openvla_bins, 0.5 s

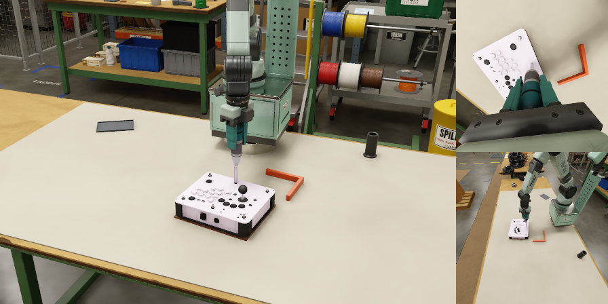R 25 -29 1467, -1 89 45, 67 -33 67, 33. Camera 829, 0 -89 -45

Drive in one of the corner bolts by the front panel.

127 120 124 128 128 128 0
